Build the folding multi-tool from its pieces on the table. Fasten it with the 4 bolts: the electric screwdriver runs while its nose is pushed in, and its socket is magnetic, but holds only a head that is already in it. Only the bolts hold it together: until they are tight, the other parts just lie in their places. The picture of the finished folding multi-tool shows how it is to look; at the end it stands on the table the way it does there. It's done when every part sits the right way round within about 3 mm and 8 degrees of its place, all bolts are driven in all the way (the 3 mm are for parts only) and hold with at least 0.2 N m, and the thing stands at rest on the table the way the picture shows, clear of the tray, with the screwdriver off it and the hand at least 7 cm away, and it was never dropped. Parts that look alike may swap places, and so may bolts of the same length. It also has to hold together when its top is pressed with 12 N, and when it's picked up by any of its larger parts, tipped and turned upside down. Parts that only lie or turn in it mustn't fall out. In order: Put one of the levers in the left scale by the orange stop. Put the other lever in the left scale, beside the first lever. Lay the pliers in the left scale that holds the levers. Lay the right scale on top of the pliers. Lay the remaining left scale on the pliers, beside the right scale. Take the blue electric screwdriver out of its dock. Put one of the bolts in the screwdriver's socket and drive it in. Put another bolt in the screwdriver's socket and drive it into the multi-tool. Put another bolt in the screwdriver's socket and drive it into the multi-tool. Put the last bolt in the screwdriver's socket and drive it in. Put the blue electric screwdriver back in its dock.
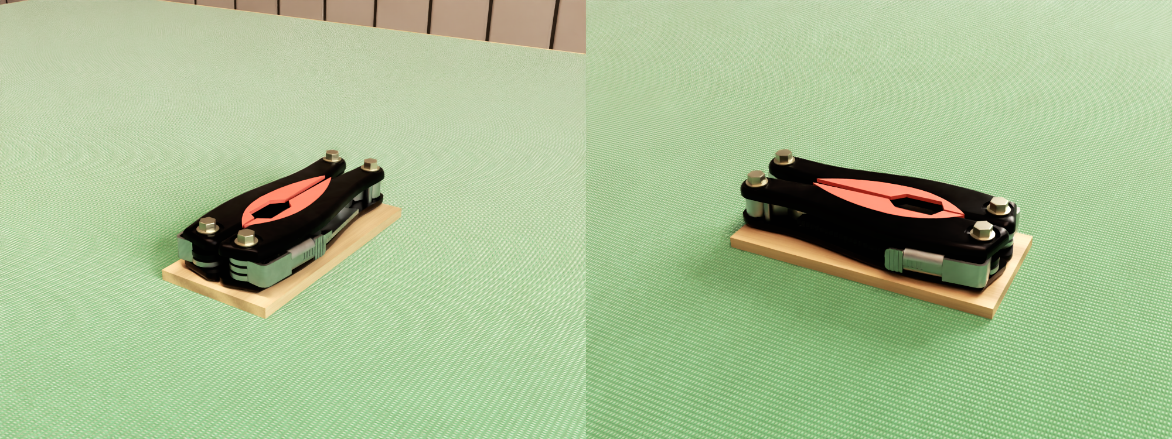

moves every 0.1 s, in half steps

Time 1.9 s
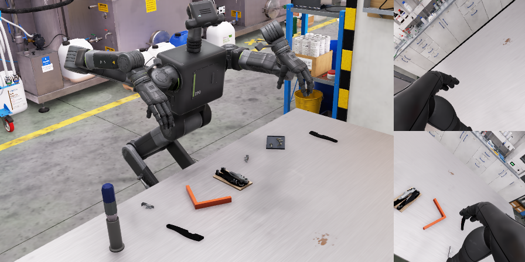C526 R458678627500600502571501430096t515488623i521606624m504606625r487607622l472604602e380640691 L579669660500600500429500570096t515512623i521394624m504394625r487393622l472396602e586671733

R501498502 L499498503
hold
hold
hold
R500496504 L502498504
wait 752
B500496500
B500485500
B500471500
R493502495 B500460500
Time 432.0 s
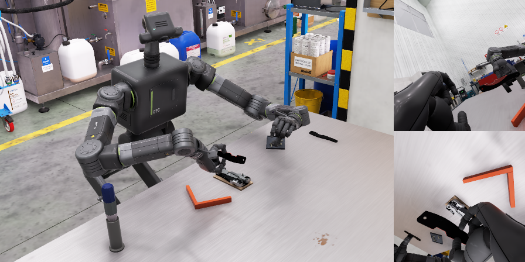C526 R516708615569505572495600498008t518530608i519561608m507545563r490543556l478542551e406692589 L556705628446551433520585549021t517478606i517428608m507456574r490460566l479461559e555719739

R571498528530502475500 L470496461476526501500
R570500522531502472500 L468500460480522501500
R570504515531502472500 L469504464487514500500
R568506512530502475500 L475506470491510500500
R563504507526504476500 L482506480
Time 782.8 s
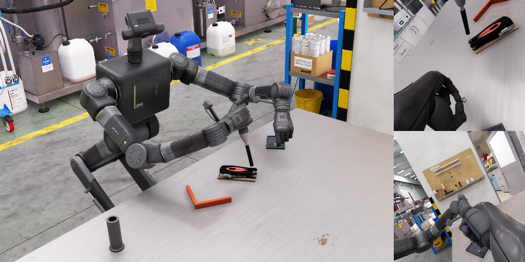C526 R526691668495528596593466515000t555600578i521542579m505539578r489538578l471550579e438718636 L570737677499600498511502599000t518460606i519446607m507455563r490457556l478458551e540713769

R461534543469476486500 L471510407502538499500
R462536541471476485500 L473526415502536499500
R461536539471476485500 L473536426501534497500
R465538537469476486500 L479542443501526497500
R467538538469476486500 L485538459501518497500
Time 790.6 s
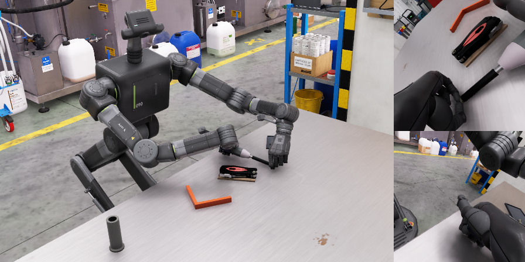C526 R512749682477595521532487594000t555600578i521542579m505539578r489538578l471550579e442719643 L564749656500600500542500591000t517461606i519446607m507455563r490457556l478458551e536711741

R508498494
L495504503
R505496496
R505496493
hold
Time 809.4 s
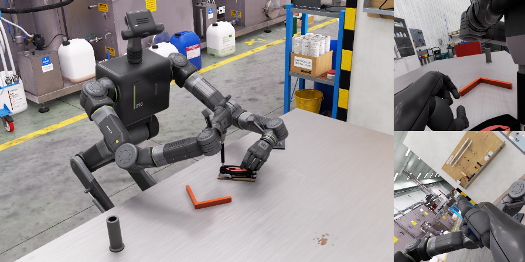C526 R506683662462493592592485536000t555600578i521542579m505539578r489538578l471550579e430714628 L529732627439575474520546586006t518468607i518437608m506457574r490459566l479461560e523717724

hold
R499496503
hold
hold
hold
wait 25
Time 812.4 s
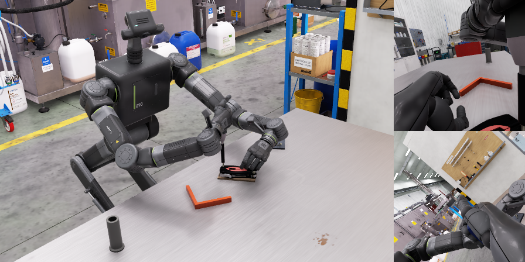C526 R506683662462493592592485536000t555600578i521542579m505539578r489538578l471550579e430715628 L529732627439575474520546586006t518468607i518437608m506457574r490459566l479461560e523717724

hold
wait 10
R496498502
R496500502
R499502503
R499500503
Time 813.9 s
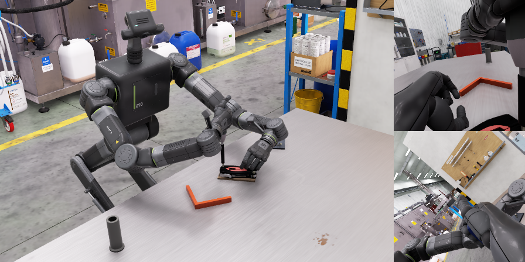C526 R506684662462493592592485536000t555600578i521542579m505539578r489538578l471550579e430715628 L529732627439575474520546586006t518468607i518437608m506457574r490459566l479461560e523717724

R498500501
hold
hold
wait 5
R497498504
R499500503
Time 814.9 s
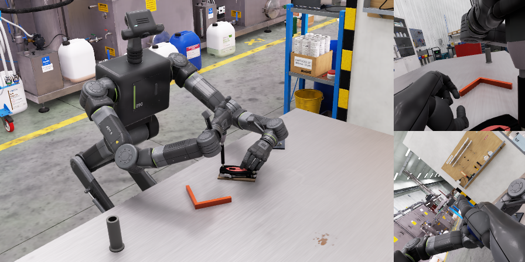C526 R506684662462493592592485536000t555600578i521542579m505539578r489538578l471550579e430715628 L529732627439575474520546586006t518468607i518437608m506457574r490459566l479461560e523717724

R498502501
hold
R496500502
hold
hold
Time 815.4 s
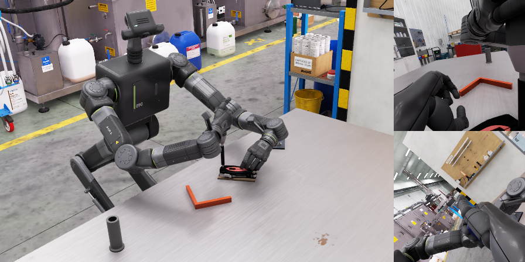C526 R506685662462493592592485536000t555600578i521542579m505539578r489538578l471550579e429716628 L529732627439575474520546586006t518468607i518437608m506457574r490459566l479461560e523717724

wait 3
L498502501
L499508503
L499514503
L497518504
L497516504
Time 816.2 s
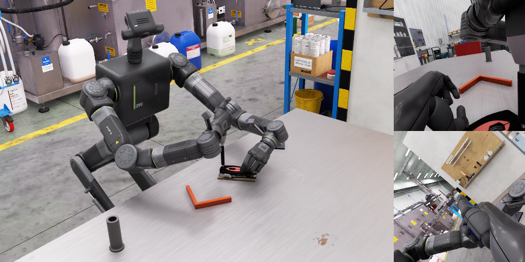C526 R506685662462493592592485536000t555600578i521542579m505539578r489538578l471550579e429716628 L529735627439575474520546586006t518468607i518437608m506457574r490459566l479461560e522717724

L496512502
L496508502
L496506502
R498496501
L496506502t499501500
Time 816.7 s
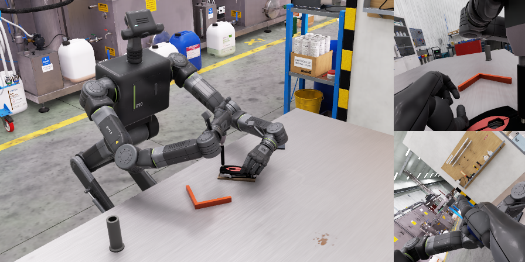C526 R506685662462493592592485536000t555600578i521542579m505539578r489538578l471550579e429715628 L529737628439575474520546586005t519467606i518437608m506457574r490459566l479461560e522718724

hold
hold
Lt498502501
Lt498503501
L496502502t497503501
hold
L496502502
Lt497503501
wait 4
L499502503
hold
L497500504
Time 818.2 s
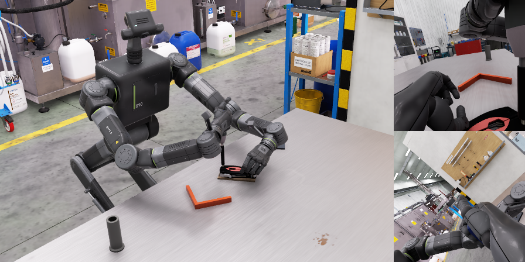C526 R505685662462493592592485536000t555600578i521542579m505539578r489538578l471550579e430715628 L528737627439575474520546586006t518468606i518437608m506457574r490459566l479461560e522718723

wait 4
Lt498502500
hold
hold
R499500503
R499504503
R499506503 Lt499501500
